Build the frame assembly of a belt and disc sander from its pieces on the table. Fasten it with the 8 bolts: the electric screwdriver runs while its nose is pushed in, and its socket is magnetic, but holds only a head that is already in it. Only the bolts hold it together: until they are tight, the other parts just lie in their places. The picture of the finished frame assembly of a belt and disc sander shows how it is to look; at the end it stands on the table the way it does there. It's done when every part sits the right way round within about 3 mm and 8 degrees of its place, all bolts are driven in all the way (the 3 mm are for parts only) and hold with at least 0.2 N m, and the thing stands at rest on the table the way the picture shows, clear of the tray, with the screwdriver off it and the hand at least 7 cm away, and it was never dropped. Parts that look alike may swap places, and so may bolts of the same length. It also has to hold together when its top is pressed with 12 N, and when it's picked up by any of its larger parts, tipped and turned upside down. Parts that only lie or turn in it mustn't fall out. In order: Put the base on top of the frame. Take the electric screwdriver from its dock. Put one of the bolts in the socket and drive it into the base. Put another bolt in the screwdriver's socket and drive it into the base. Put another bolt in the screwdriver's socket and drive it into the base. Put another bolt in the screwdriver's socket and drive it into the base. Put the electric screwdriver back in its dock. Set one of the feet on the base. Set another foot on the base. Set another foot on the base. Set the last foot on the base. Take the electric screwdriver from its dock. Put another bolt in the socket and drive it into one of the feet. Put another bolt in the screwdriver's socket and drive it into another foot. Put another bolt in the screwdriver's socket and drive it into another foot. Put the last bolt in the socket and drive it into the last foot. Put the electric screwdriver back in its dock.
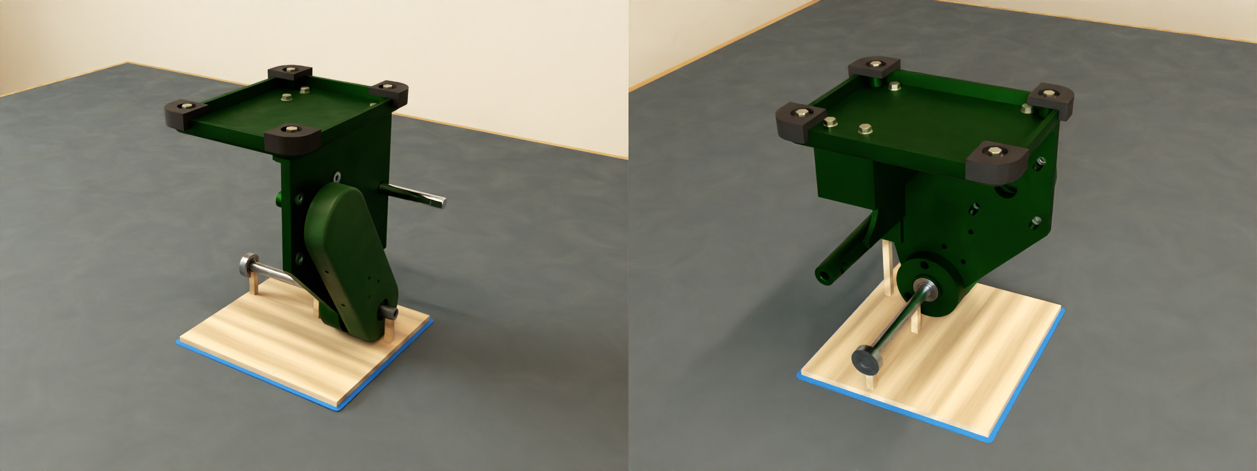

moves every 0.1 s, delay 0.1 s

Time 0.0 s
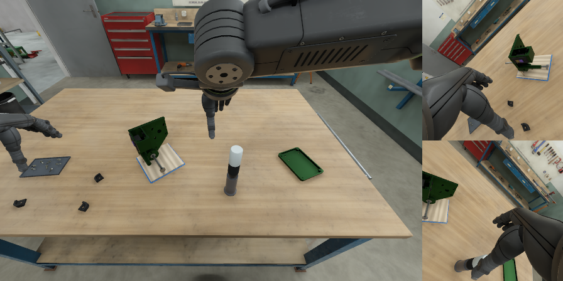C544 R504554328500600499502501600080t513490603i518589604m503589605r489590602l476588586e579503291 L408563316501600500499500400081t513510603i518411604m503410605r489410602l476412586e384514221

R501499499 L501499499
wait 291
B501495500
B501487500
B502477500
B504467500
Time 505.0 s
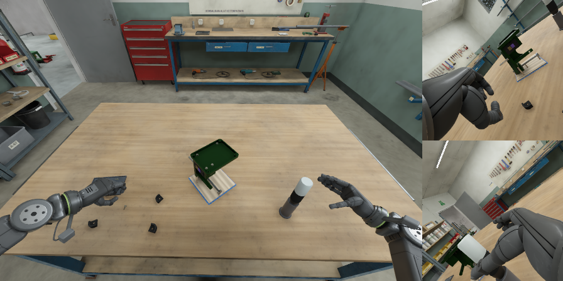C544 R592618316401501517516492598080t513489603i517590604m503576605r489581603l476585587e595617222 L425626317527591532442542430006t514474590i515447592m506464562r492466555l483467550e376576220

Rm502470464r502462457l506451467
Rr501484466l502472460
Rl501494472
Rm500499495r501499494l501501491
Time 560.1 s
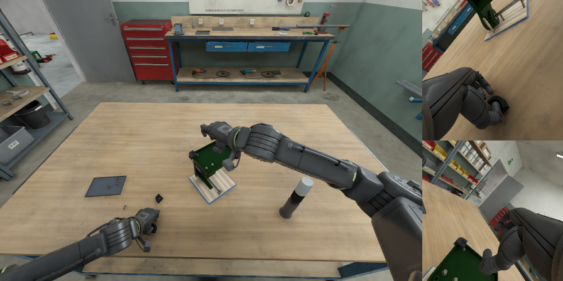C544 R501590341465586538441448562025t513514591i513565592m505536562r492535554l482534549e600583288 L446665307500600500476500403009t515476590i514445592m506464562r492466556l482467550e384595241

R525476483519492512500
R525477484519492512500r500499501
R524479485519492512500
R524482485519492512500
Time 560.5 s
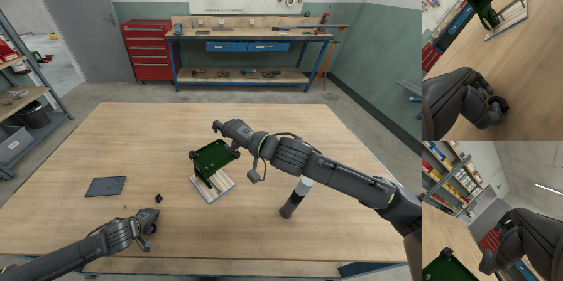C544 R509582337450570551445429544025t513513591i513565592m505536562r492534556l483533550e610584275 L446665307500600500476500403009t515476590i514445592m506464562r492466556l482467550e384595241

R524485484519492512500
R524487484519492512500
R523489484519492511500
R523489484519492511500
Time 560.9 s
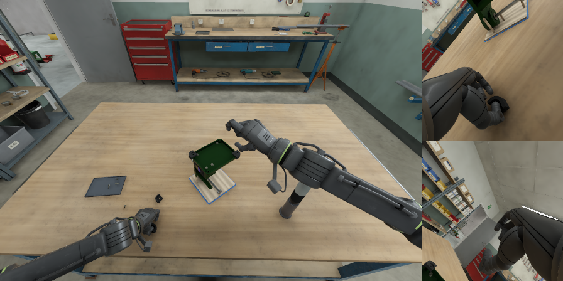C544 R515577333438552559452416524025t513513591i513565592m505536562r492534556l483533550e615586266 L446665307500600500476500403009t515476590i514445592m506464562r492466556l482467550e384595241

R523489484519492512500
R524489485519493512500
R524489485519493512500
R524489486519493512500
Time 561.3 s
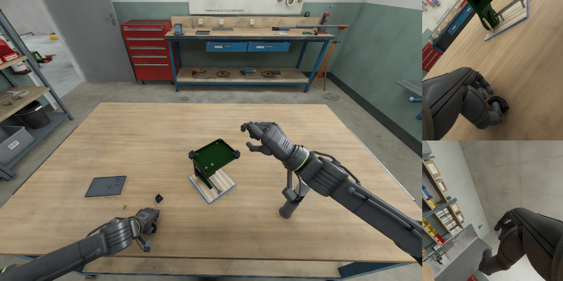C544 R523571328426528562464407498025t513513591i513565592m505536562r492534556l483533550e617594252 L446665307500600500476500403009t515476590i514445592m506464562r492466556l482467550e384595242

R523488486519493512500
R520489488517493511500
R517491490515494509500
R512494493510496507500
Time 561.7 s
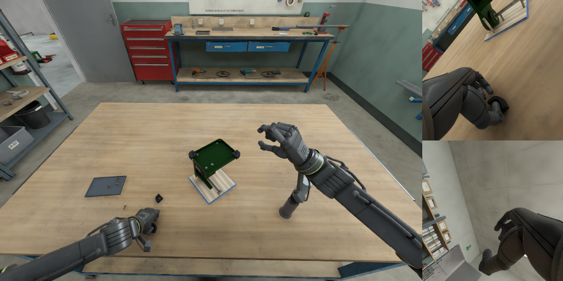C544 R530567324419506559476406477025t513513591i513565592m505536562r492534556l483533550e615598247 L446665307500600500476500403009t515476590i514445592m506464562r492466556l482467550e384595242

R507497496
hold
hold
hold
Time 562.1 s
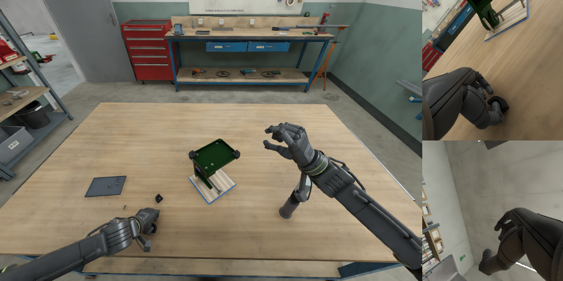C544 R531566323418500557480406472025t513513591i513565592m505536562r492534556l483533550e614599246 L446665307500600500476500403009t515476590i514445592m506464562r492466556l482467550e384595242

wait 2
L500500499
L500501499t500499501i501502500
L500502499t500499500i501502499
L500502499t500496499i501505498m500500499r500500498l500500499
Lt501493498i501507497m500500497r500500497l500500498
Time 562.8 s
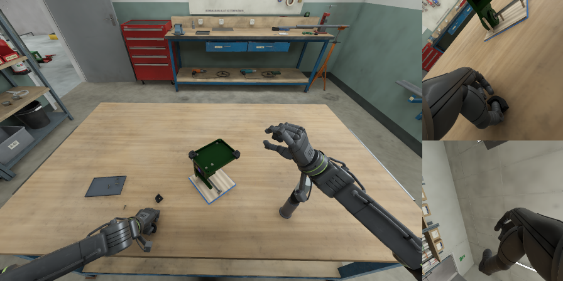C544 R532566323418500557480406472025t513513591i513565592m505536562r492534556l483533550e614599246 L446665307500600500476500403007t515475590i515447591m506464562r492466555l482467550e384595242

Lt500494498i500505498l501500498
L500501500t500495499i500503499m500500497r500500497l501500498
Lt500496499i500502499m500500497l501500498
Li500502500r500500498l500500498
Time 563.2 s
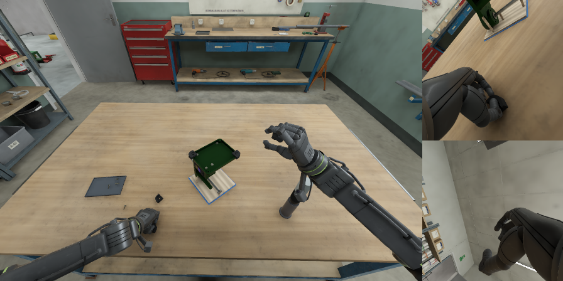C544 R532566323418500557480406472025t513513591i513565592m505536562r492534556l483533550e614599246 L446666307500600500476500403000t515469588i516452589m506464558r492466552l483467547e384596242

Lt500497500i500503500m500500497r500500498l500500498
L500501499t501496499i501504499r500500498l500500498
Lm500500497r500500498
Lt500498500i500502500l500499498
Lm500499499r499499499l500499499
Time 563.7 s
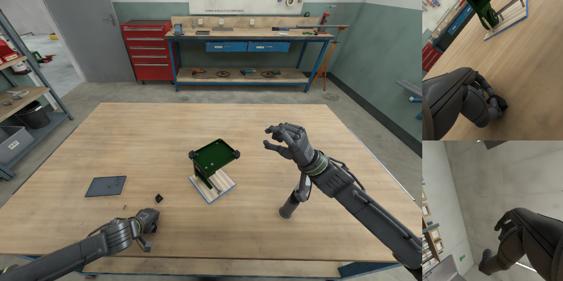C544 R532566323418500557480406472025t513513591i513565592m505536562r492534556l483533550e614599247 L446666307500600500476500403000t515469589i516453590m506464554r492467549l482467544e384595242

Lt500496499i500504499
Li501505498m500499500l500499499
Lt501495499m500499499r500499499
hold
Lr500499499l500499499
Lr500499499
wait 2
Lr500499500
hold
Le510516480
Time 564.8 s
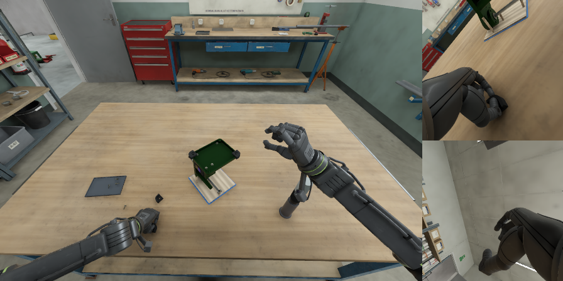C544 R532566323418500557480406472025t513513591i513565592m505536562r492534556l483533550e614599247 L446666307500600500476500403000t515468589i516453591m506462553r492464547l482465542e384595242

Re498502499
R498499498500499500500 L500500499i501505497
R492497497500496500500 L500495499i501506497
R484495497500492500500 L500487500500500499500
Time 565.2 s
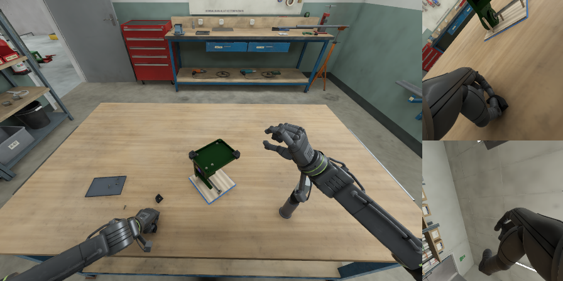C544 R531566323418500557480406472025t513513591i513565592m505536562r492534556l483533550e613600247 L446666307500600500476500403000t515468589i516453591m506462553r492464547l482465542e387599237

R475492495500487500500 L502477501499499496500t501495498
R469491494501484500500 L505469501496498493500
R464492493500481500500 L509463502494498490500t501494498
R460494492500479500500 L512460504492497487500
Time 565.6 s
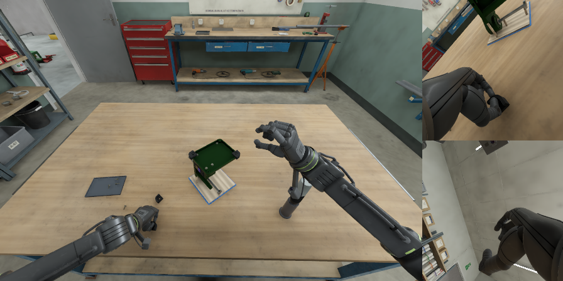C544 R522564321410500544485406469025t513513591i513565592m505536562r492534556l483533550e610600257 L447658308505600498477499403000t515468590i516454591m506462553r492464547l482465542e384595239

R457499492500478499500 L514457505490497484500i501506497
R455504491500478499500 L516454505489496481500
R457508492500479499500 L517453503488496480500
R461510492500481500500 L518454503488496479500
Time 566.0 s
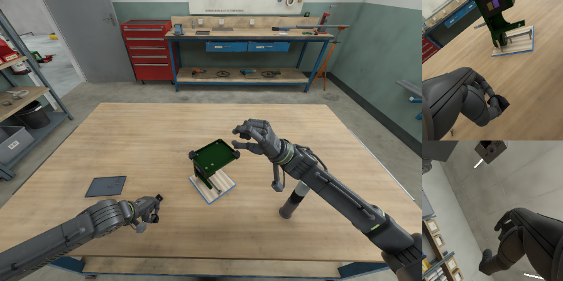C544 R508564318402500521493406467025t513513591i513565592m505536562r492534556l483533550e602601270 L452644309523596487480492402000t515468590i516454591m506462553r492464547l482465542e381589243

R467510493500484500500 L517454503488496479500t500494497
R474508494500487499500 L517454504488496479500
R484505496500492499500 L518453505488496480500
R493502497 L518454505489496480500
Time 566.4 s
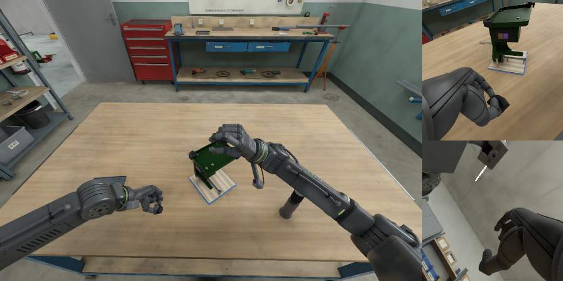C544 R497567315400500502499406466025t513513591i513565592m505536562r492534556l483533550e594602277 L459628310546585476482483403000t515468590i516454591m506462553r492464547l482465542e380586246

L519455504490496480500
L518456503491496480500
L517459503495496480500
L516462503499497480500
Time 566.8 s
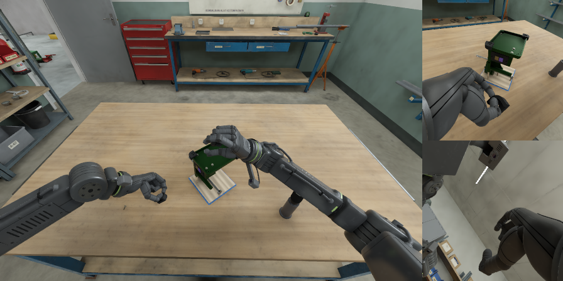C544 R496568315400500500500406466025t513513591i513565592m505536562r492534556l483533550e594602278 L465615311563572470482476405000t514468590i516454591m506462553r492464547l482465542e380585248

L517464502504497480500
L518464501508496480500
L518465501511496480500t501493497
L518466502512496480500
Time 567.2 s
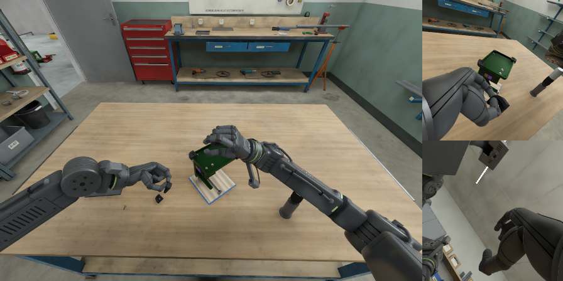C544 R496568315400500500500406466025t513513591i513565592m505536562r492534556l483533550e594602278 L471600313581554476481485403000t514468590i516455590m506462553r492464547l482465542e380586247

L518467502513496480500
L518467502513496480500
L519468502513495480500
L519469502513495481500
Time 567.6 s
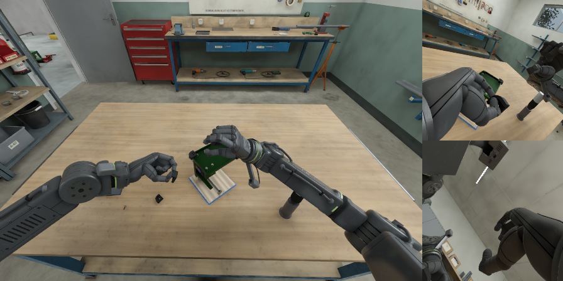C544 R496568315400500500500406466025t513513591i513565592m505536562r492534556l483533550e594602278 L478589314592537486484503401000t514467590i516455590m506462553r492464547l482465542e383592246

L519469502513495481500t502494496
L518469501513496481500i501505498
L517469501513496482500
L516471501512496483500
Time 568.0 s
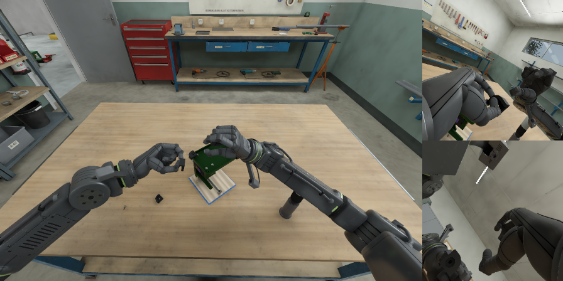C544 R496568315400500500500406466025t513513591i513565592m505536562r492534556l483533550e594602278 L484578316598518495492521403000t515467590i516455591m506462553r492464547l482465542e391602246

L515474501510497485500
L512479501508497487500
L508487500
hold
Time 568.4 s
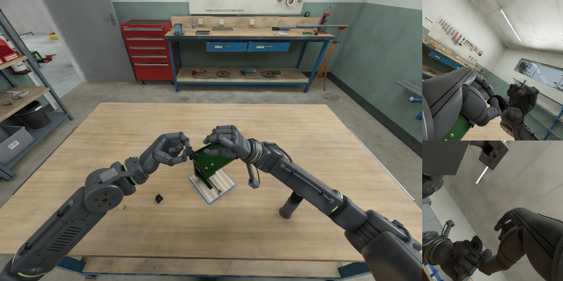C544 R496568315400500500500406466025t513513591i513565592m505536562r492534556l483533550e594602278 L489569317600502500500533405000t515467590i516455591m506462553r492464547l482465542e400611247

Lt501493496
L500499499
hold
hold
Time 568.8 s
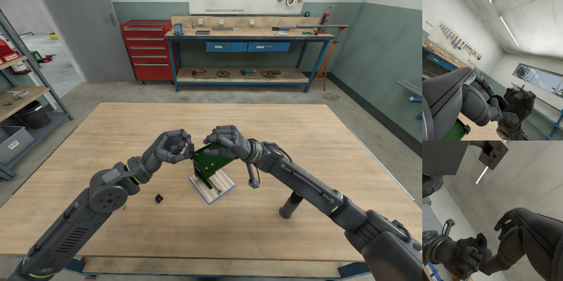C544 R496568315400500500500406466025t513513591i513565592m505536562r492534556l483533550e594602278 L489568317600500501501534406000t515467590i516455591m506462553r492464547l482465542e400612247

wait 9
R497500498499497500500
R493501496496494501500
R487502495493492501500
R483502495492492501500
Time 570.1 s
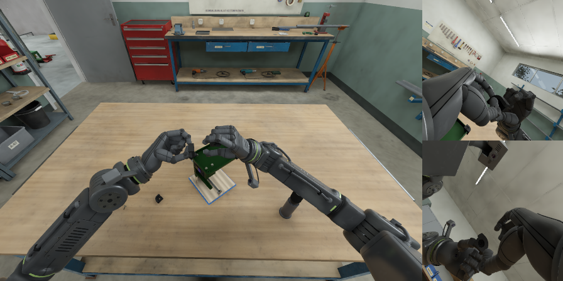C544 R494568314400500496501405469025t513513591i513565592m505536562r492534556l483533550e591602279 L489568317600500501501534406000t515467590i516455591m506462553r492464547l482465542e400612247

R483501495494493500500
R485501496496496500500i500499500
R490501497t500501500
R494500497t500503499i500496499m500500499r500500499l500500499
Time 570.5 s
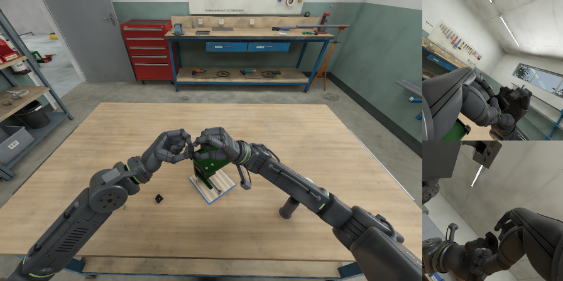C544 R489569313401499489504403475024t513513591i513565592m505536562r492534556l483533550e587603281 L489568317600500501501534406000t515467590i516455591m506462553r492464547l482465542e401612247

Rt500504499i501495498m500500497r500500497l500500498
Rt500504499
Rt500504500i500497500m500500497l500500498
Rt500502500m500500497r500500498l500500498
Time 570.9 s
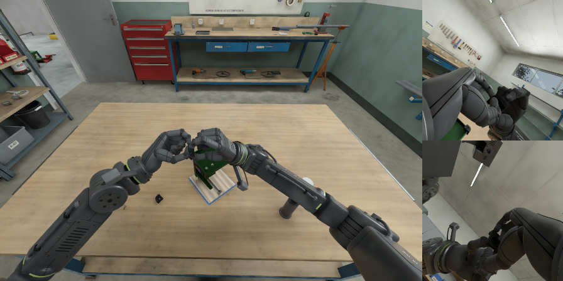C544 R488569312401499489504403476018t513517590i514560590m505536559r492534553l482533548e587604281 L489568317600500501501534406000t515467590i516455591m506462553r492464547l482465542e401612247

Rt500502500i500498500r500500498
Rt501503500i501497500m500500497r500500498l500500498
Rt501503500r500500498l500501498
Rt501503500i501497500
Rt500504499i500497499m500501499r500501498
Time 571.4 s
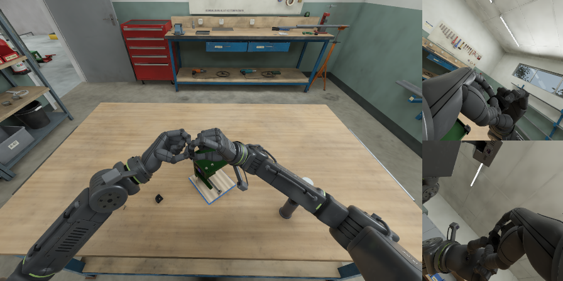C544 R488569312401499489504403476014t514520590i515558591m505537555r492533550l482533545e587604281 L489568317600500501501534406000t515467590i516455591m506462553r492464547l482465542e400612247

Ri500496499m500501499l500501499
hold
Rr499501499l500501499
Rt501504499
hold
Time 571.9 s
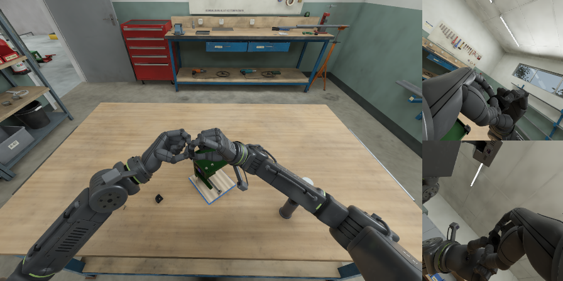C544 R488569312401499489504403476013t514521590i514557591m505538554r491535548l482535544e587604281 L489568317600500501501534406000t515467590i516455591m506462553r492464547l482465542e400612247

hold
Rr500501500
hold
hold
Rt500503499 Li501504498
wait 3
Ri501496499
hold
Lt501496497i500503499
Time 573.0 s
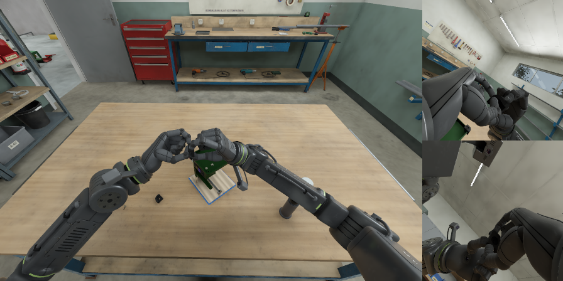C544 R488569312401499489504403476013t514521590i515557591m505538554r491536548l482535544e587604281 L489568317600500501501534406000t515467590i517454591m506462553r492464547l482465542e401612247

Lt500499500i500501500
L500499499t500501500i500499500
L498499499t500502500i500498500
R501500499 L493499499t500500499i500500499
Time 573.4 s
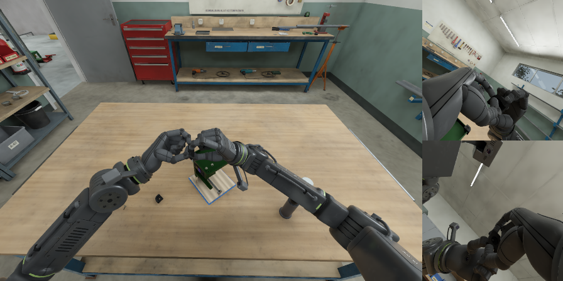C544 R488569312401499489504403476013t514521590i515557591m505538554r491536548l482535544e587604281 L489568317600500501501534406000t515469590i516453591m506462553r492464547l482465542e400612247

L486500499t500501500i500499500
R502500500 L479502499500500501500t500504500i500495500
R504501501499501499500 L473506500500499504500t500507501i499492501m500501504r500500503l500501501
R506502503498504497500 L470511501500497507500t500506500m500500505r500502505l500502504
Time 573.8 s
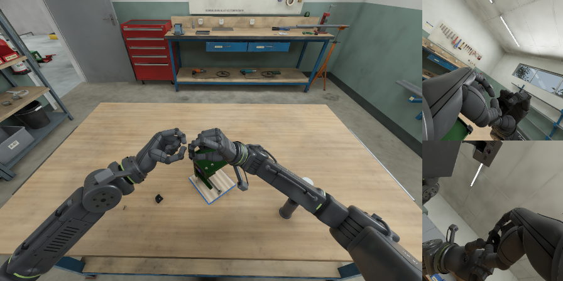C544 R488569313401499489504403476013t514521590i515557591m505538554r491536548l482535544e587604281 L484569317600500501501534406002t515471590i516450591m506462553r492464547l482465543e390602245

R507503506496507496500 L472518502499494512500m500500505r500501503l500501503
R509504509494510494500 L476524503499493515500i499499500m499500505r500502504l500501505
R509505512491513492500 L481529504499492519500m499501504r500501504
R508505513490516490500 L482532505499491521500m500501504l501501503
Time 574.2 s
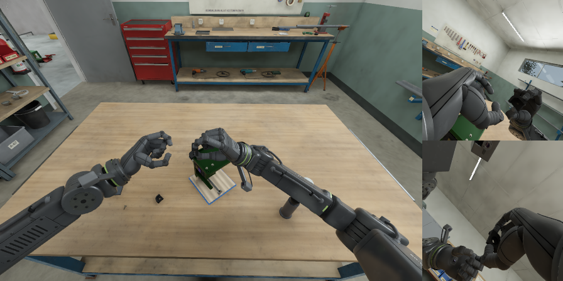C544 R490570315400504498497402481013t514521590i515557591m505538554r491536548l482535544e592603278 L475575318599514507502533406009t515476590i515445592m505463559r492466552l482467547e382591240

R507506515489518489500 L482534506498490521500l501500502
R507507515489518489500 L482534507498489522500r500500501
R507507515489518489500 L484535506498490522500l500500501
R506507515489518489500 L485535506498490522500
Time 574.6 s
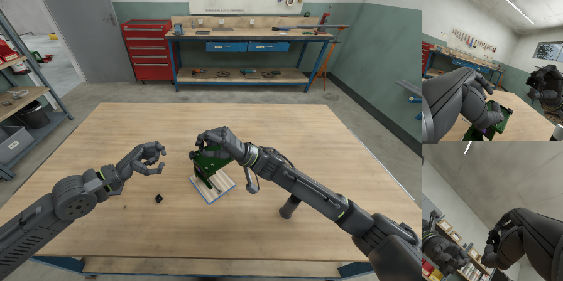C544 R492573321403517516482402496013t514521590i515557591m505538554r491536548l482535544e598600274 L468587320591538517504532405009t515476590i515445592m506464562r492466555l482467550e384596234

R505506515489518489500 L485534505498490522500
R505507515489518489500 L484533505498491522500
R505507516489518489500 L483534505499493522500
R505507516489518489500 L484535505499497522500
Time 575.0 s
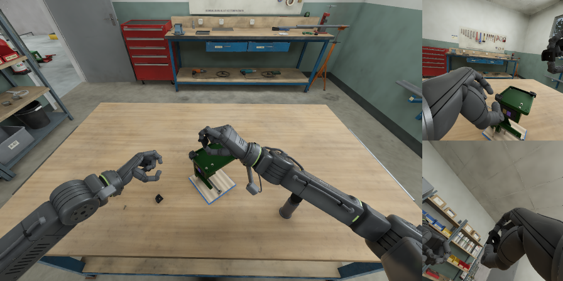C544 R494576328411533532470406514013t514521590i515557591m505538554r491536548l482535544e602597274 L462600323576560525507531405009t515476590i515445592m506463562r492466555l482467550e387599232

R506506516489518489500 L485536505499501521500
R506506516490518489500 L486537506499506520500
R506506516489518489500 L486538507499510519500
R506507517489518489500 L486540507499513519500
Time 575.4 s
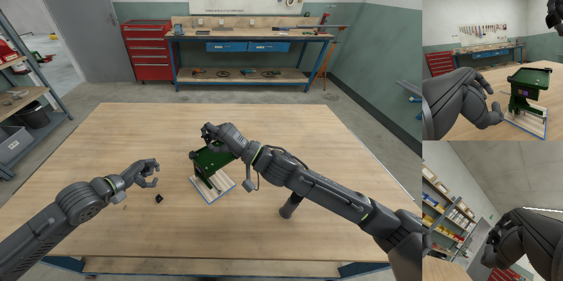C544 R496579333423546543464412530013t514521590i515557591m505538554r491536548l482535544e604594275 L458611325562575524499531405009t515476590i515445592m506463562r492466555l482467550e385597233

R505507517489517489500t499503499 L485541506498514519500
R505509519489516488500 L486541506498514519500
R505511520488513487500e495478522 L486540506499514519500
R507515522487510486500t500503499 L487539506499514519500
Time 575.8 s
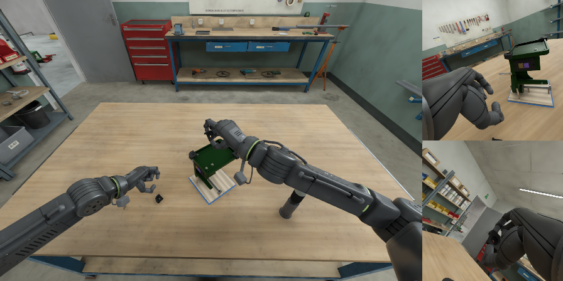C544 R499583340441563550461423551013t513522590i515557591m505538554r491536548l482535544e602588282 L452627327545588513476526407009t515476590i515445592m506463562r492466555l482467550e381590242

R508518525486507484500 L487539506499515519500
R508520527485504483500 L487538506498515518500
R508521528483502483500 L487538507498515518500
R509523529483501483500t501503499 L487537507498514518500
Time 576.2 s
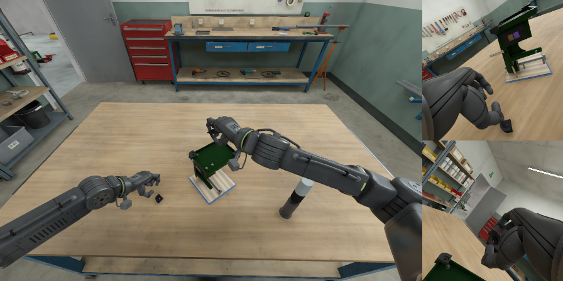C544 R501590349458580542453441565013t513522590i515557591m505538554r491536548l482535544e600578290 L447641330527596505455517412009t515476590i515445592m506463562r492466555l482467550e383590248

R509524530483500483500 L487536505499514518500
R509524530483500483500 L489533504499513516500
R509523531483500483500 L490529503499511514500
R509523530484500484500 L493522502499508511500
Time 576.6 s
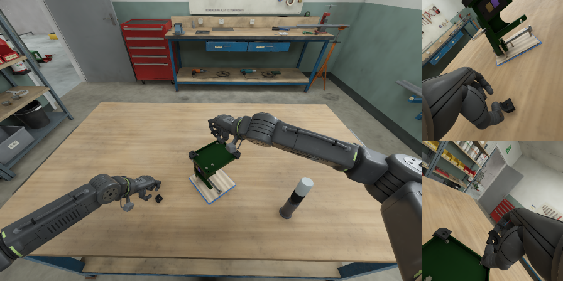C544 R505599359475594524443466575013t514521590i515557591m505538554r491536548l482535544e594569297 L442653331508600500439505421009t515476590i515445592m506463562r492466555l482467550e386594253

R509524529484500484500
R508524525486500486500
R506524520488500488500
R505523514491500491500
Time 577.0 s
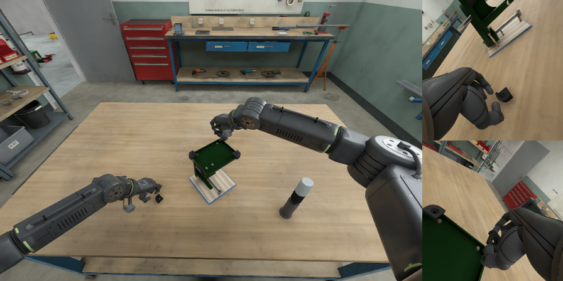C544 R508606367491599508439488579013t514521590i515557591m505538554r491536548l482535544e587565301 L441657332501600499435500424009t515476590i515445592m506463562r492466555l482467550e387595254

R503521510495500494500e481501507
R502516506497500496500
R501510502
hold
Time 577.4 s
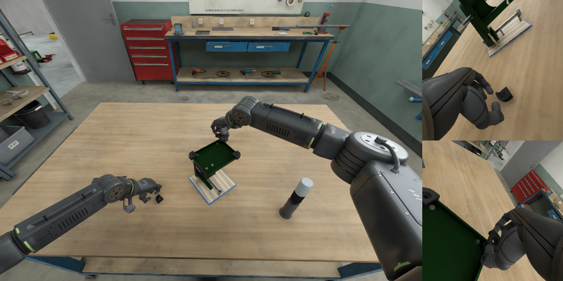C544 R509614371499600499439500579013t514521590i515557591m505538554r491536548l482535544e580566304 L441658332500600499435500424009t515476590i515445592m506463562r492466555l482467550e387595254

hold
hold
hold
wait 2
Ri500495498
